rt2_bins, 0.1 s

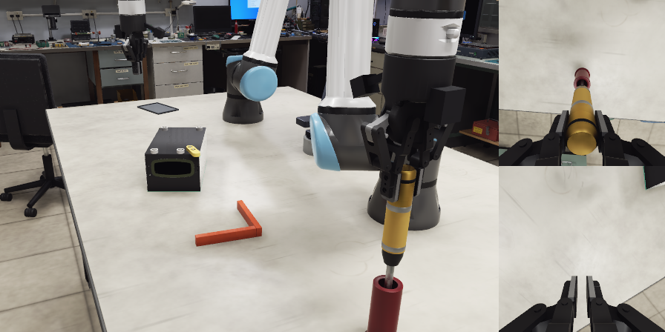R 448 -339 231, -1 -1 -100, 64 76 -1, 10. L 360 711 249, 1 0 -100, -100 -8 -1, 30. Camera 755 1112 471, -40 -84 -36, -91 42 1

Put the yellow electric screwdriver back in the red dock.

0 128 128 128 128 128 128 225 128 128 126 128 128 128 254
